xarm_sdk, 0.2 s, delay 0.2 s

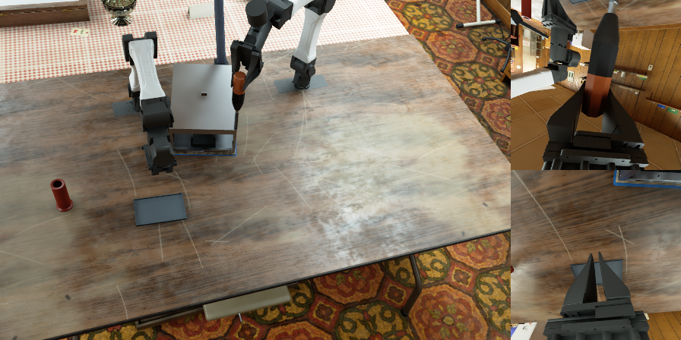R 392 -300 845, 0 -1 -100, 0 100 -1, 11. L 346 -47 1066, 73 -58 -35, 62 78 1, 34. Camera 1401 -410 2071, -58 25 -78, 29 95 9
right.set_servo_cartesian([392.2, -299.7, 844.7, -179.7, -0.3, -179.8])
right.set_gripper_position(121)
left.set_servo_cartesian([345.6, -47.4, 1066.3, 179.2, 69.5, 140.7])
left.set_gripper_position(383)

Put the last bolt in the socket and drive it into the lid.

right.set_servo_cartesian([392.3, -299.9, 844.8, -179.7, -0.3, -179.9])
left.set_servo_cartesian([345.6, -47.3, 1066.3, 179.1, 69.4, 140.7])
left.set_gripper_position(270)
